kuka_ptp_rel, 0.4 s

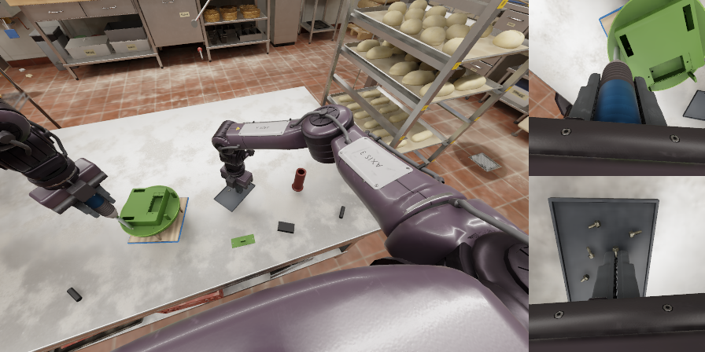R joints 81 6 -113 54 -65 6 9, 562 -60 15, 0 0 -100, -74 -67 0, 2. L joints 130 49 -137 105 -70 21 3, 480 296 232, 0 0 -100, 70 -72 0, 34. Torso joints 734. Base. Head -18 53. Camera 127 -21 676, 57 -19 -80, -31 -95 0

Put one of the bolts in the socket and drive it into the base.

R: PTP_REL {A1 0.02, A2 0.07, A3 0.02, A4 0.13, A5 0.00, A6 -0.05, A7 0.05}
R: GRIP(0.0)
L: PTP_REL {A1 -0.04, A2 -0.04, A3 0.04, A4 0.04, A5 0.03, A6 -0.03, A7 0.10}
L: GRIP(0.4)
